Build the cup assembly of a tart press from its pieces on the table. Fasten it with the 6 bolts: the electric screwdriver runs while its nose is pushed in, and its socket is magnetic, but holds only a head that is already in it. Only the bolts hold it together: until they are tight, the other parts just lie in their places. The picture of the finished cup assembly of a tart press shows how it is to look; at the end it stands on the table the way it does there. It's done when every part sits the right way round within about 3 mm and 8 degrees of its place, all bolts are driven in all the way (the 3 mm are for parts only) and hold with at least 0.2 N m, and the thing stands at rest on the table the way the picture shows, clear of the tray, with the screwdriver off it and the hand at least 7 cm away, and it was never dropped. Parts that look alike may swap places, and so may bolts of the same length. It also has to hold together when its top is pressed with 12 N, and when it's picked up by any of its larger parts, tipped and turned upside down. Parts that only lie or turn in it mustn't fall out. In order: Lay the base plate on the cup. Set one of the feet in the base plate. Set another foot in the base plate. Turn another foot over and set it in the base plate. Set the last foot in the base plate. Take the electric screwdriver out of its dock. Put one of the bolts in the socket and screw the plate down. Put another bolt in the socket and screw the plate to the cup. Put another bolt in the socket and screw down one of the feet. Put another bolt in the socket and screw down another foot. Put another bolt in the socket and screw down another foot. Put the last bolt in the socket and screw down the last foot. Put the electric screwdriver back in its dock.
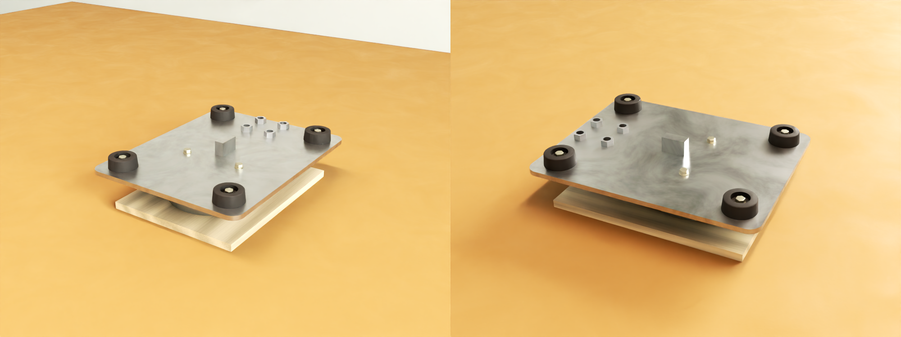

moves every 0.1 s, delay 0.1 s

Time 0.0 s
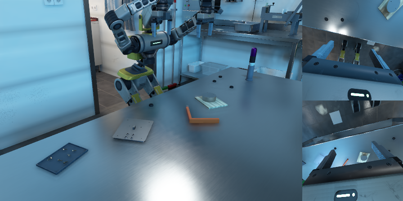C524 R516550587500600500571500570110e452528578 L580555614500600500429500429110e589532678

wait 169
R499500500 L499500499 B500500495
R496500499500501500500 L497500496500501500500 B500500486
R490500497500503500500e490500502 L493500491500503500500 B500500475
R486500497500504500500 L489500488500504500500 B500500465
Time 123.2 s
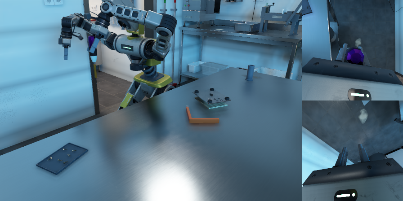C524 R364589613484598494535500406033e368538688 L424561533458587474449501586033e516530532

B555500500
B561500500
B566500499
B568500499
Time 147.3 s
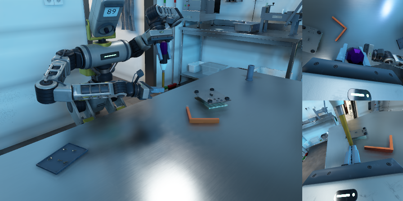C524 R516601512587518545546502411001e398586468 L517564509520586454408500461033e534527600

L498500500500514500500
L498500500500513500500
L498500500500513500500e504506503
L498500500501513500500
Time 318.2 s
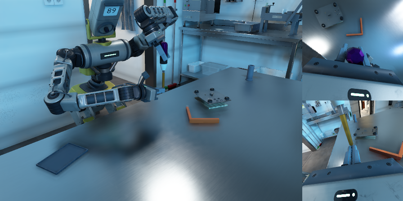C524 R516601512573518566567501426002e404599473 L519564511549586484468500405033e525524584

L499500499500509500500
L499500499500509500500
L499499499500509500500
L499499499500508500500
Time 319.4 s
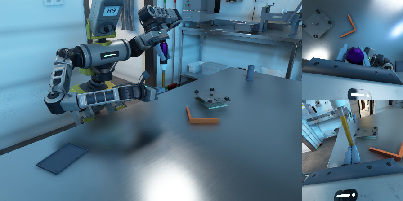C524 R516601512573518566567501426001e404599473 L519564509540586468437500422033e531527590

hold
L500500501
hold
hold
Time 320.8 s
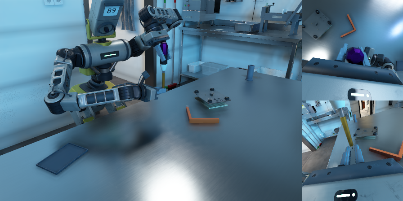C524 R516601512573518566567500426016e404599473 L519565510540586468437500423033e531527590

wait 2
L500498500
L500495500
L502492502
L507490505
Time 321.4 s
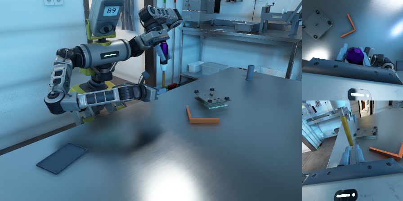C524 R516601512573518566567501426016e404599473 L519564510540586468437500423033e531527591

L515491508
L524494510
L533499509e512506518
L541506507500501500500
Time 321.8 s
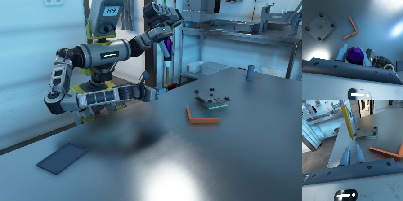C524 R516601512573518566567501426016e404599473 L526561513540586468436500423033e534528596

L547511506500502500500
L549514504500502500500
L550515503
L550514502500501500500
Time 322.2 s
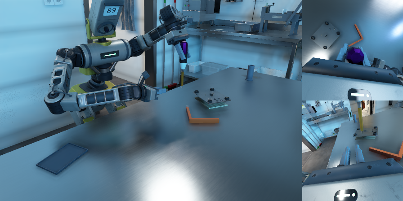C524 R516601512573518566567501426016e404599473 L547566515539586467435500424033e541536603

L549514502500502500500
L548514502
L543515502500502499500
L534516502e504509503
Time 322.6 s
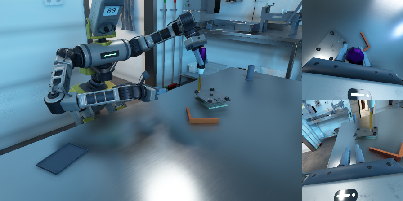C524 R516601512573518566567501426016e404599473 L568573516538586466433500426033e545543605

L524515501
L513511500
L506508500
L502504501
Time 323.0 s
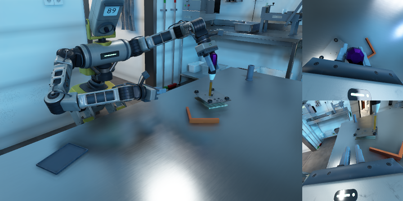C524 R516601512573518566567501426016e404599473 L577579516538586466432501426033e546545605

L500502501
hold
L499499500
hold
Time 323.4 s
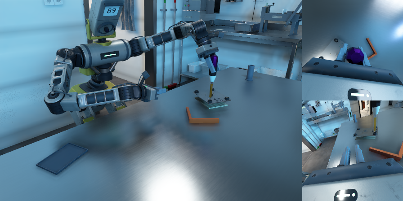C524 R516601512573518566567501426016e404599473 L577580516538586466432501426033e546546606

hold
hold
hold
hold
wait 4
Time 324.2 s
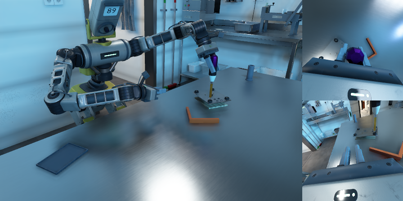C524 R516601512573518566567501426016e404599473 L577580516538586466432501426033e546546606

hold
hold
hold
hold
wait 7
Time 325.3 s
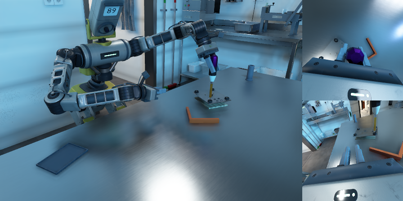C524 R516601512573518566567501426016e404599473 L577580516538586466432501426033e546546606

hold
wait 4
L500500500
L500501499
L500502499
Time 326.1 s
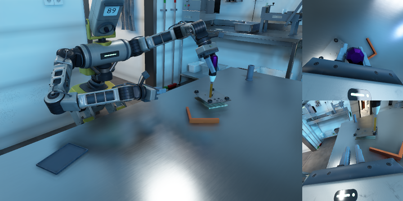C524 R516601512573518566567501426016e404599473 L577581516538586466432501426033e546546605

L500502500
L500502500
L500502500
L499503500
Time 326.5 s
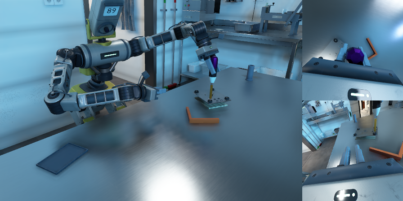C524 R516601512573518566567501426016e404599473 L577582516538586466432501426033e546546605

L499502501
L500503501
hold
L500503500
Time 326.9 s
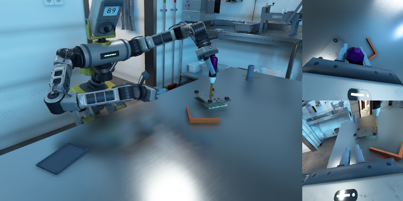C524 R516601512573518566567500426016e404599473 L577582516538586465432501426033e546546606

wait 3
R500500500
hold
L500502500
L500500500
L500499500
L500498500
L499497501
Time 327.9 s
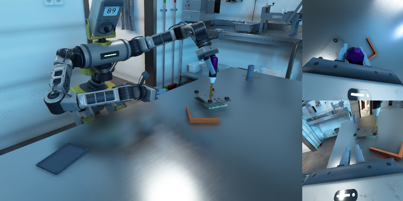C524 R516601512573518566567501426016e404599473 L577582516538586466432501426033e546546605

hold
L500499500
L500501500
L500502500
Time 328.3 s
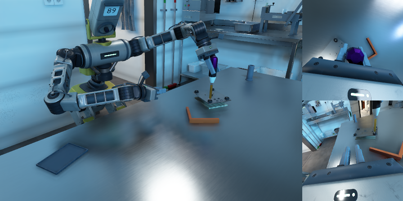C524 R516601512573518566567501426016e404599473 L577582516538586466432501426033e546546606

L499502500
L500502500
hold
hold
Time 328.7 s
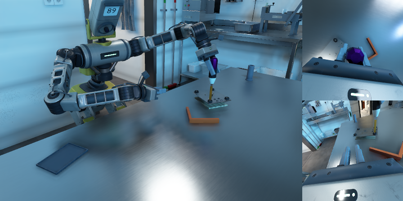C524 R516601512573518566567501426016e404599473 L577583516538586466432501426033e546547606

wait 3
L499499500
hold
hold
L501499501
L501500501
L501501501
L500501500
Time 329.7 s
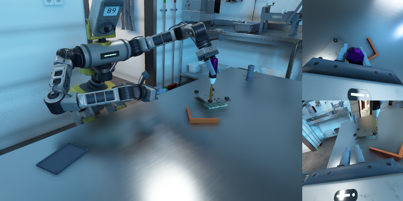C524 R516601512573518566567501426016e404599473 L577583516538586466432501426033e546547606

L500500499
L500500499
L500500501
L500500502
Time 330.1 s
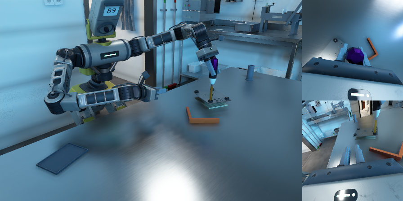C524 R516601512573518566567500426016e404599473 L577583516538586466432501426033e546547606

L499500502
L498500501
L498500499
hold
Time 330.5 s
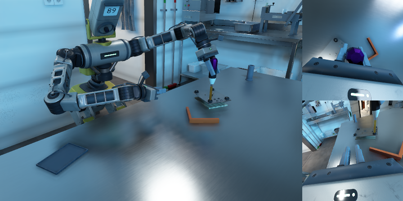C524 R516601512573518566567500426016e404599473 L577583516538586466432501426033e546547606

L500500498
L501500499
L501500500
L500500501
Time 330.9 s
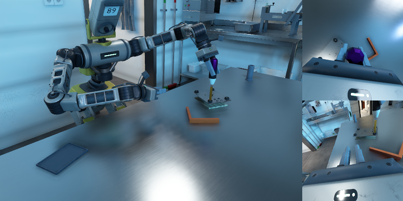C524 R516601512573518566567501426016e404599473 L577584516538586466432501426033e546547605

hold
hold
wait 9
R498500499
R493499495498500500500 L500501500
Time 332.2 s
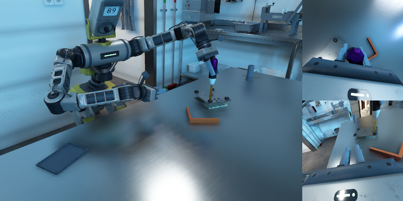C524 R515601512573518566567500426016e404599473 L577584516538586465432500426033e546547606

R486497491495500501500 L500502500
R477496485488499502500 L500504500
R469496481480497504500 L500505500
R465496479473495505500 L500506500
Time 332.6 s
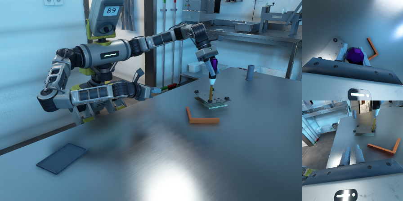C524 R506600506571531563569490428016e396592469 L577584516538586465432501426033e546547606

R464496479469493506500
R464496479467491507500 L501506500
R464495478468489507500 L501506500500501501500
R464495477469488509500
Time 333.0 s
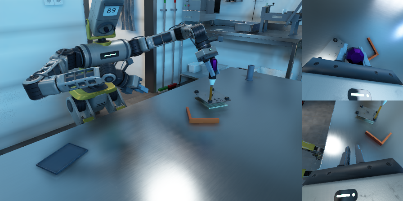C524 R491598497560563549578466447016e387579467 L577585516538586465432500427033e547548606

R463495476469487510500
R462495476470486511500e492474501
R462494476471484512500
R463494476472483514500
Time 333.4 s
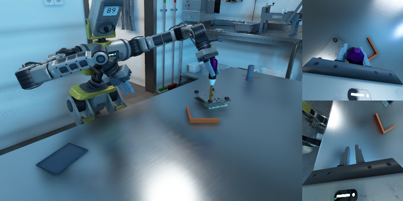C524 R474595487541588525591463481016e383568467 L577585516538586465432500427033e547548606

R463493476474482515500 L500506500
R462492476475482517500
R462492476477482517500
R465491478480484516500
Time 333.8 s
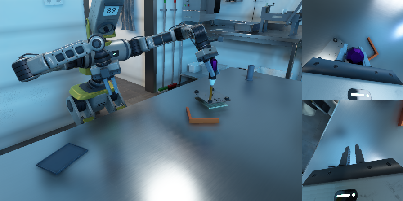C524 R458592477517599497597484515016e382562468 L577585516538586465432500427033e547548606

R469492481485488513500
R478494486491493508500e490491504
R487497492496496504500
R495498497
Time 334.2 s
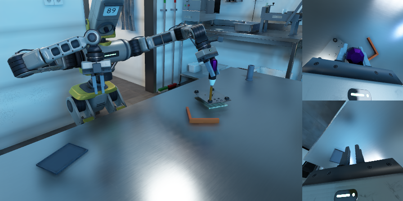C524 R448589471506598483596499529016e378559470 L577585516538586465432500427033e547548606

L500506500
hold
hold
hold
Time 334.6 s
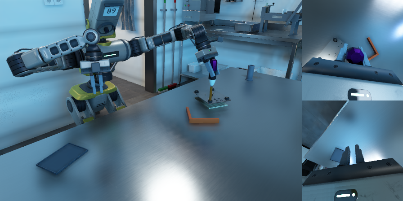C524 R448589471506598483596499529016e378559470 L577585516538585465432500427033e547548607

L501506500
hold
hold
L500506500
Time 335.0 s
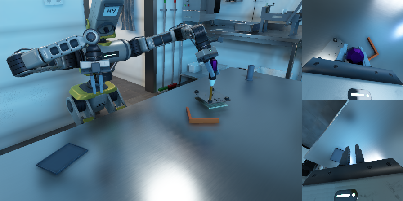C524 R448589471506598483596499529016e378559470 L577585516538586465432500427033e547548607

hold
hold
hold
hold
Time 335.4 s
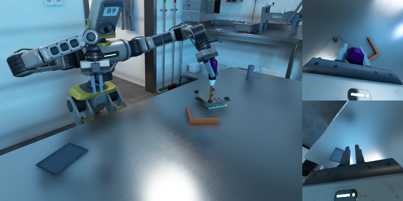C524 R448589471506598483596499529016e378559470 L577585516538585465432500427033e547548607

L500506500
hold
hold
hold
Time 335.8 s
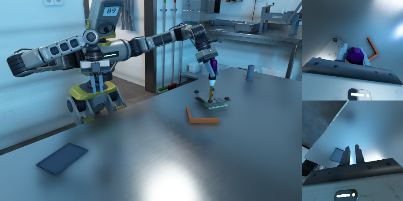C524 R448589471506598483596499529016e378559470 L577585516538585465432500427033e547548607

L500506499
hold
L500506500
L501506500
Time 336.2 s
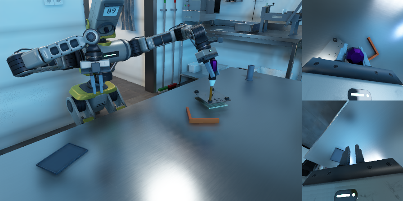C524 R448589471506598483596499529016e378559470 L577586516538586465432501427033e547548606

hold
hold
L500506500
hold
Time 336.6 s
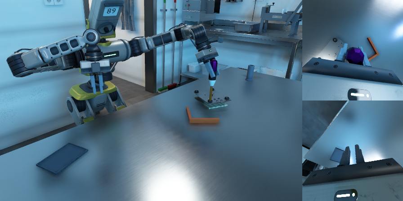C524 R448589471506598483596499529016e378559470 L577586516538586465432500427033e547548606

hold
hold
hold
hold
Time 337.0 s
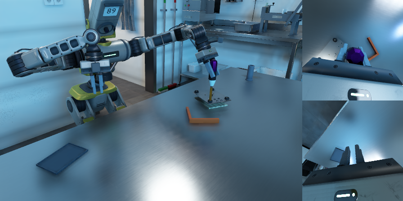C524 R448589471506598483596499529016e378559470 L577586516538586465432500427033e547549607

hold
hold
hold
hold
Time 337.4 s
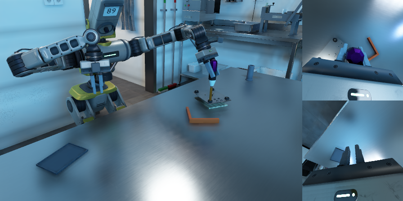C524 R448589471506598483596499529016e378559470 L577586516538586465432500427033e547549607

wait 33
L500504500
L500502500
L500500500
L500498500
L500497500
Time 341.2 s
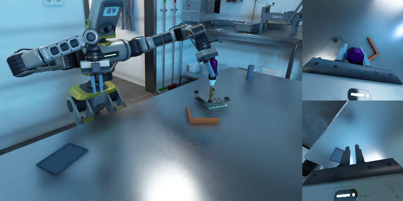C524 R448589470505598483596500529016e378559470 L577585516538586465432500427033e547548606

L500497500
L500492500
L499485500
L499481500
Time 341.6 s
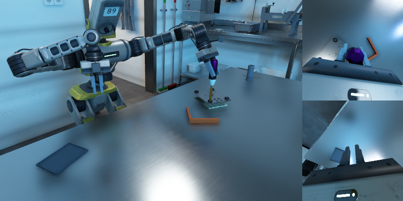C524 R448589470505598484596500529016e378559470 L577583516537586465432500427033e546547606

L499485500
L500490500
hold
hold
